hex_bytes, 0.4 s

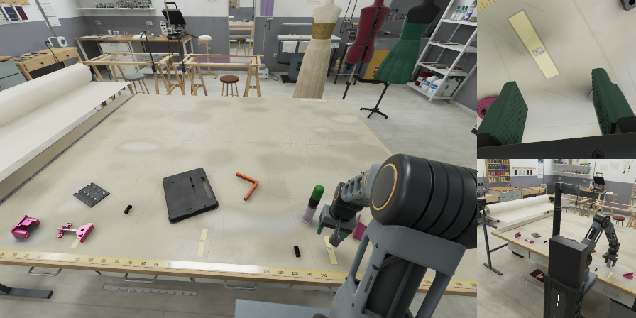R 328 635 353, 0 100 -3, -95 1 33, 64. Base. Camera 1502, 0 64 77, 100 0 0

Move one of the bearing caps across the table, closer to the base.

982B0E94C82B88C4E3B10800800800
